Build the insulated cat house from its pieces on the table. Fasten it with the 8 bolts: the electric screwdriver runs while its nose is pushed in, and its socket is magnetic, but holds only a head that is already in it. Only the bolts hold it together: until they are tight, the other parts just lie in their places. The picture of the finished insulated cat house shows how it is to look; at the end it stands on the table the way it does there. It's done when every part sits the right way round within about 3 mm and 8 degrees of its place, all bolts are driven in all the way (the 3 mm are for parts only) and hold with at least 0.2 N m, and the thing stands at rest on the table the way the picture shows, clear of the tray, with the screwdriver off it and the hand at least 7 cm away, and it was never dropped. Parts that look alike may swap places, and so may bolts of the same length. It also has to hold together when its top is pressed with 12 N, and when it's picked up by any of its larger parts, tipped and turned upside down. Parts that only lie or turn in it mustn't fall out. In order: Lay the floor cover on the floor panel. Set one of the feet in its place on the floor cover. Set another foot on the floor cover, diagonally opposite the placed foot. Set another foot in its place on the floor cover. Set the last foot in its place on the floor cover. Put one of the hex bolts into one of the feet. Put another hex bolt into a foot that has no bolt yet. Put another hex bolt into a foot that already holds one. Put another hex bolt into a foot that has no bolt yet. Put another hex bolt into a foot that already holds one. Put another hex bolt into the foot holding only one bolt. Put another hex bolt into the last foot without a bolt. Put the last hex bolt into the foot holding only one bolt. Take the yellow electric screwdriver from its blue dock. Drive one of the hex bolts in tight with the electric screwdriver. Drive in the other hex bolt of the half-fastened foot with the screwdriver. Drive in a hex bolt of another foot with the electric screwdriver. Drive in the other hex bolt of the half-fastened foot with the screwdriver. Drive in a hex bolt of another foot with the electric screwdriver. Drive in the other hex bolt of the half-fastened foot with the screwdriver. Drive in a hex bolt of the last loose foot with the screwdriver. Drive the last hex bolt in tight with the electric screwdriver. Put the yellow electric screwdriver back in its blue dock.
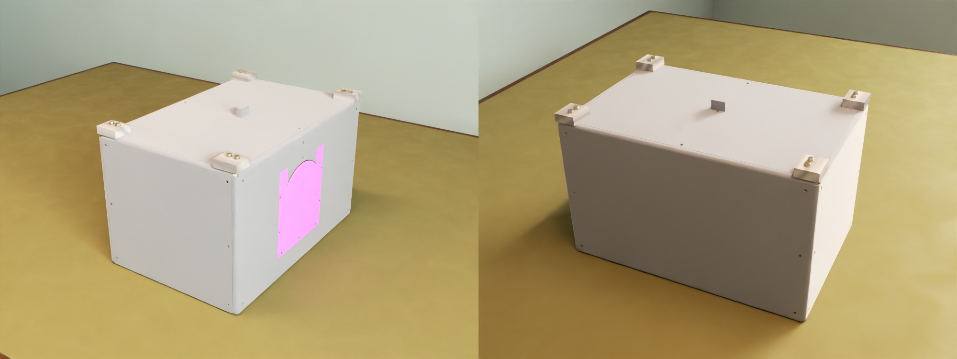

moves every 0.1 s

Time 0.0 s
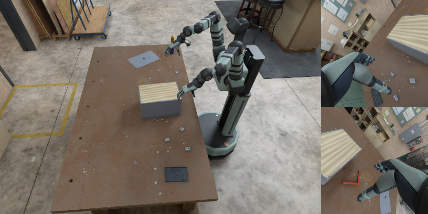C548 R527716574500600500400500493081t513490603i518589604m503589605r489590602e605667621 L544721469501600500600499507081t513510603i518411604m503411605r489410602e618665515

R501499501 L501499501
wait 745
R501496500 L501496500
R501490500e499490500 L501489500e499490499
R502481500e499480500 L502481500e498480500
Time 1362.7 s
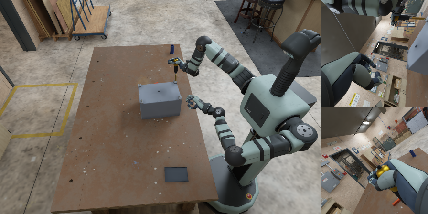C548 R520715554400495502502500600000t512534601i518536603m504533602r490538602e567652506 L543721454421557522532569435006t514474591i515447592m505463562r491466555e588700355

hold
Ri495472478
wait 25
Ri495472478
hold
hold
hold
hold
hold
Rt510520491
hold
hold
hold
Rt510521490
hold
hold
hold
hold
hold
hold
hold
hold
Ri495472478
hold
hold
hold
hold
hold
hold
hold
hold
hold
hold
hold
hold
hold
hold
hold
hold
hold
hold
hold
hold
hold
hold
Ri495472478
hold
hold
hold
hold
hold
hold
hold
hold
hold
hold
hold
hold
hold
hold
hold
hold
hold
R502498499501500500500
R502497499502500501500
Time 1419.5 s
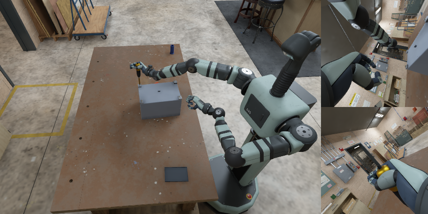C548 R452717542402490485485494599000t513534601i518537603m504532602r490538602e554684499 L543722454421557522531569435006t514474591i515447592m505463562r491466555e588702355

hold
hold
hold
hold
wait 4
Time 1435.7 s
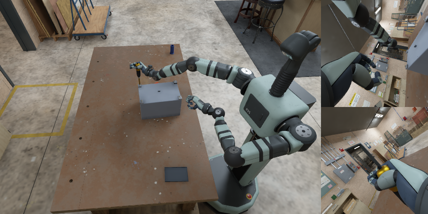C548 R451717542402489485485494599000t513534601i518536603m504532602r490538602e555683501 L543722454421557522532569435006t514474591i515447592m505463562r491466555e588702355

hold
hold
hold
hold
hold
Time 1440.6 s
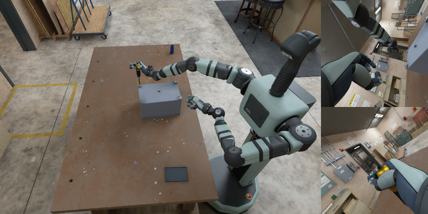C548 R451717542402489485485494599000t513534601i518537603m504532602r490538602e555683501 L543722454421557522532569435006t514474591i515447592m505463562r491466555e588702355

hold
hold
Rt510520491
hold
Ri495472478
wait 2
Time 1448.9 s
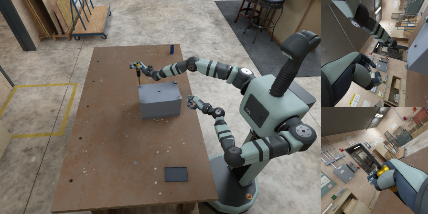C548 R451717542402489485485494599000t513534601i518536603m504532602r490538602e555683501 L543722454421557522532569435006t514474591i515447592m505463562r491466555e588702355

Ri495472478
hold
Rt510520490
hold
hold
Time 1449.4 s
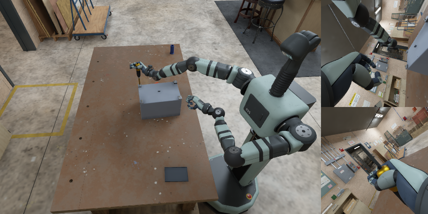C548 R451717542402489485485494599000t513534601i518537603m504532602r490538602e555683501 L543722454421557522532569435006t514474591i515447592m505463562r491466555e588702355

hold
hold
hold
hold
hold
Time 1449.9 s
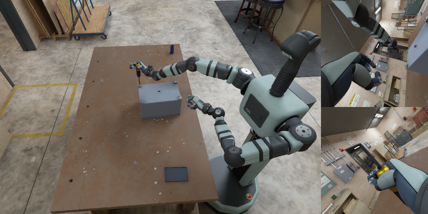C548 R451717542402489485485494599000t513534601i518537603m504532602r490538602e555683501 L543722454421557522532569435006t514474591i515447592m505463562r491466555e588702355

hold
hold
hold
hold
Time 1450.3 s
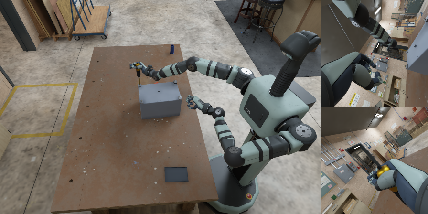C548 R451717542402489485485494599000t513534601i518537603m504532602r490538602e555683501 L543722454421557522532569435006t514474591i515447592m505463562r491466555e588702355

hold
hold
hold
hold
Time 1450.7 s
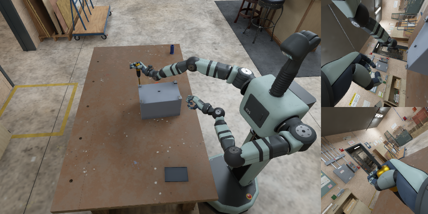C548 R451717542402489485485494599000t513534601i518537603m504532602r490538602e555683501 L543722454421557522532569435006t514474591i515447592m505463562r491466555e588702355

hold
hold
hold
Ri495472478
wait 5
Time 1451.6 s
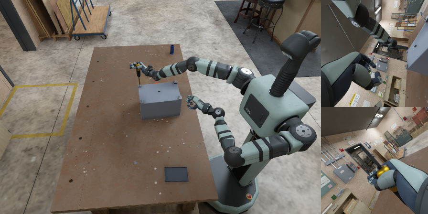C548 R451717542402489485485494599000t513534601i518537603m504532602r490538602e555683501 L543722454421557522532569435006t514474591i515447592m505463562r491466555e588702355

R503497499t510520491
R503500499
R503503499
R503505499
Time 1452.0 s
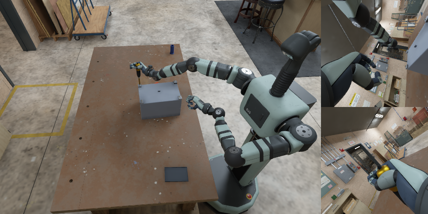C548 R452717542402489485485494599000t513534601i518537603m504532602r490538602e555684501 L544722454421557522531569435006t514474591i515447592m505463562r491466555e588702355

R502506499
hold
hold
hold
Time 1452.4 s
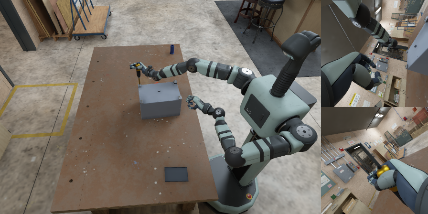C548 R451718542402490485485494599000t513534601i518537603m504532602r490538602e555685501 L543722454421557522531569435006t514474591i515447592m505463562r491466555e588702355

hold
R503504499t510520490
hold
hold
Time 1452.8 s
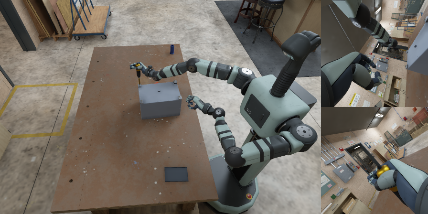C548 R451718542402490485485494599000t513534601i518537603m504532602r490538602e555685501 L544722454421557522531569435006t514474591i515447592m505463562r491466555e588702355

hold
hold
R502504499
hold
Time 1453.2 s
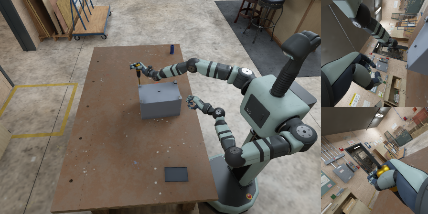C548 R451718542402490485485494599000t513534601i518537603m504532602r490538602e555686501 L544722454421557522531569435006t514474591i515447592m505463562r491466555e588702355

hold
hold
hold
hold
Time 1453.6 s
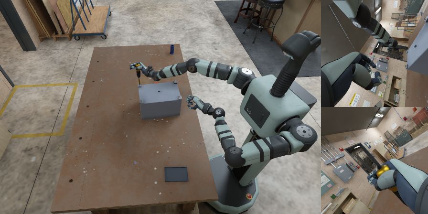C548 R451718541402490485485494599000t513534601i518537603m504532602r490538602e555686501 L543722454421557522531569435006t514474591i515447592m505463562r491466555e588702355

hold
Re507509515
R503504500
hold
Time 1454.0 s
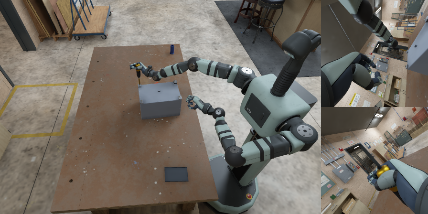C548 R451718542402490485486494599000t513534601i518537603m504532602r490538602e557686505 L544722454421557522531569435006t514474591i515447592m505463562r491466555e588701355

Ri495472478
hold
hold
Ri496474481
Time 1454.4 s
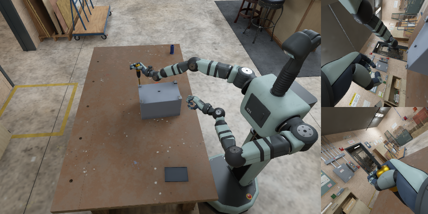C548 R451718542402490485485494599000t513534601i518537603m504532602r490538602e557687505 L543722454421557522531569435006t514474591i515447592m505463562r491466555e588701355

hold
R503504499
Rt509520491
hold
hold
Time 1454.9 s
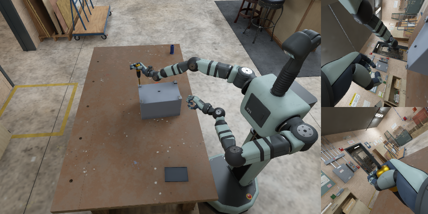C548 R451718542402490485485494599000t513534601i518537604m504532602r490538602e557687505 L544722454421557522531569435006t514474591i515447592m505463562r491466555e588701355

hold
hold
hold
hold
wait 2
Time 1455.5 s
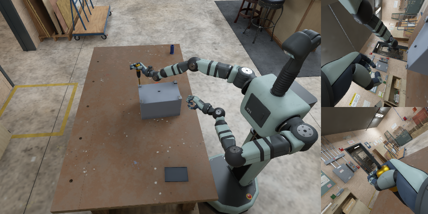C548 R451718542402490485485494599000t513534601i518537604m504532602r490538602e557687505 L544722454421557522531569435006t514474591i515447592m505463562r491466555e588701355

hold
hold
hold
hold
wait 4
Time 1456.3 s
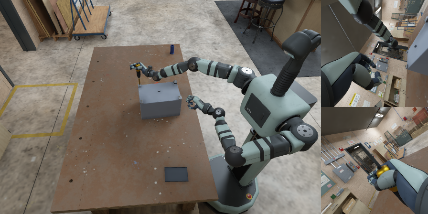C548 R451718542402490485485494599000t513534601i518537604m504532602r490538602e557687505 L544722454421557522531569435006t514474591i515447592m505463562r491466555e588701355

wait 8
Rt508519491
hold
hold
hold
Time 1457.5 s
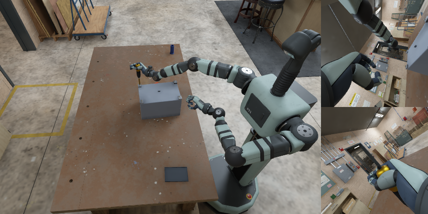C548 R451718542402490485485494599000t513534601i518537604m504532602r490538602e557687505 L544722454421557522531569435006t514474591i515447592m505463562r491466555e588701355

hold
hold
hold
hold
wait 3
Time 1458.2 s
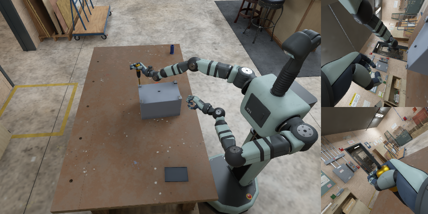C548 R451718542402490485485494599000t513534601i518537604m504532602r490538602e557687505 L544722454421557522531569435006t514474591i515447592m505463562r491466555e588701355

hold
hold
hold
hold
Ri496473480
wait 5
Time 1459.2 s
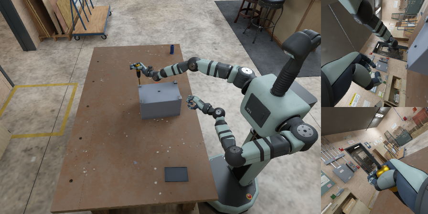C548 R451718542402490485485494599000t513534601i518537604m504532602r490538602e557687505 L544722454421557522531569435006t514474591i515447592m505463562r491466555e588701355

hold
hold
hold
hold
hold
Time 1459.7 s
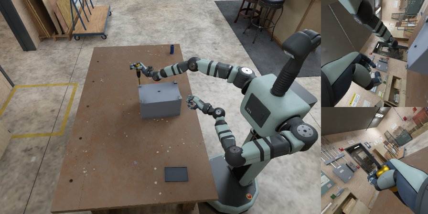C548 R451718542402490485485494599000t513534601i518537604m504532602r490538602e557687505 L544722454421557522531569435006t514474591i515447592m505463562r491466555e588701355

hold
hold
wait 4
R502503499
R502501499
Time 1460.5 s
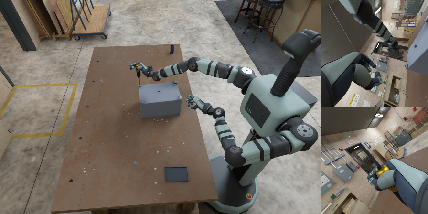C548 R451718542402490485485494599000t513534601i518537604m504532602r490538602e557687505 L544722454421557522531569435006t514474591i515447592m505463562r491466555e588701355

R503498499
R503496499
R503493498
R503489498
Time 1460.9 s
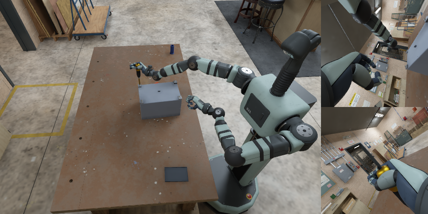C548 R451718542402491485485494599000t513534601i518537604m504532602r490538602e558684505 L543722454421557522532569435006t514474591i515447592m505463562r491466555e588701355

R503485497i495472479
R505488494i495472478
R505491492i495472479
R504495493t508519492i495473480
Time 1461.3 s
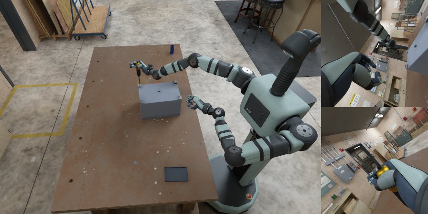C548 R452714540402490485485494599000t513534601i518537603m504532602r490538602e558680506 L543722454421557522531569435006t514474591i515447592m505463562r491466555e588701355

hold
R502499498
hold
R503498498
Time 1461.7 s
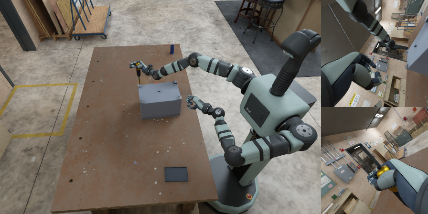C548 R452714539402490485485494599000t513534601i518537604m504532602r490538602e558680506 L543722454421557522532569435006t514474591i515447592m505463562r491466555e588701355

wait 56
Rt508520491
hold
hold
hold
hold
hold
R502498500
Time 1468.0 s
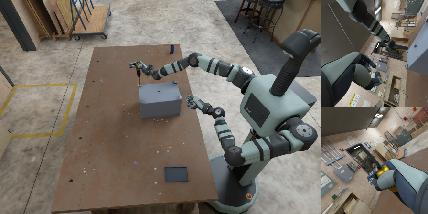C548 R452714539402490485485494599000t512534601i518536603m504532602r490538602e558679506 L543722454421557522532569435006t514474591i515447592m505463562r491466555e588701355

R501500501
R501501500
hold
R503498499
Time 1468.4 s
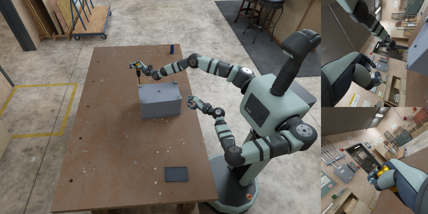C548 R451715539402490485485494599000t512534601i518536603m504532602r490538602e558681506 L543722454421557522532569435006t514474591i515447592m505463562r491466555e588701355

hold
hold
hold
hold
hold
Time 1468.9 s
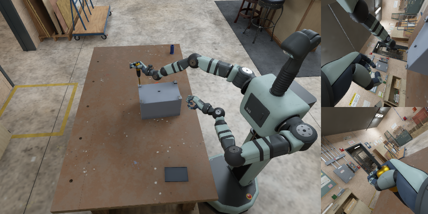C548 R452715540402490485485494599000t512534601i518536603m504532602r490538602e558681506 L543722454421557522532569435006t514474591i515447592m505463562r491466555e588701355

Ri495473480
hold
Ri495474480
hold
hold
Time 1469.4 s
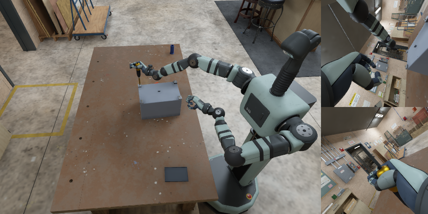C548 R452715540402490485485494599000t513534601i518537603m504532602r490538602e558681506 L543722454421557522532569435006t514474591i515447592m505463562r491466555e588701355

hold
Ri495473479
hold
Ri495473480
hold
Ri495474480
hold
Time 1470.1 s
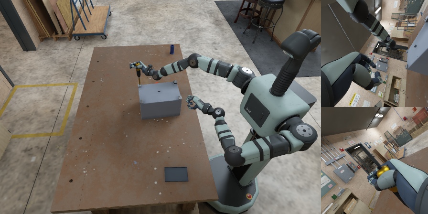C548 R452715540402490485485494599000t513534601i518537603m504532602r490538602e558681506 L543722454421557522532569435006t514474591i515447592m505463562r491466555e588701355

hold
hold
Ri495473479
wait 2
Ri495473480
hold
Ri495474480
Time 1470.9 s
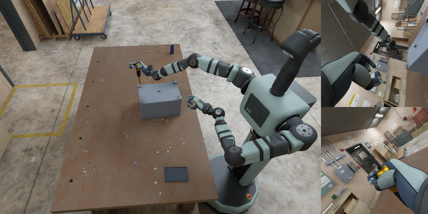C548 R452715540402490485485494599000t513534601i518537604m504532602r490538602e558681506 L543722454421557522532569435006t514474591i515447592m505463562r491466555e588701355

hold
hold
hold
Ri495473479
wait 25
Rt509520491
hold
hold
hold
hold
hold
hold
hold
hold
hold
hold
R501498499
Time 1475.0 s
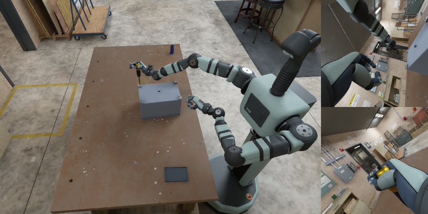C548 R452715540402490485485494599000t512534601i518536603m504532601r490538602e558681506 L543722454421557522532569435006t514474591i515447592m505463562r491466555e588701355

hold
R501498499
Ri495473479
hold
